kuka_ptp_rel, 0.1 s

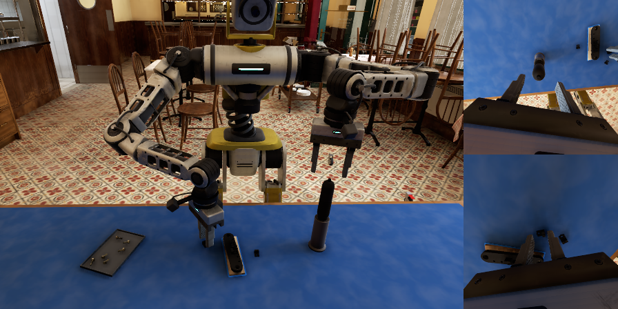R joints 47 34 -72 98 -126 87 118, 402 -135 25, 0 0 -100, -86 -52 0, 28. L joints 88 46 -84 112 91 -95 -135, 409 172 245, 0 0 -100, -34 -94 0, 62. Torso joints 440. Base. Camera 1024 -98 588, -90 4 -44, 4 100 2

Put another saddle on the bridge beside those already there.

R: PTP_REL {A1 -0.22, A2 -0.09, A3 -0.06, A4 -0.18, A5 -0.22, A6 -0.21, A7 0.21}
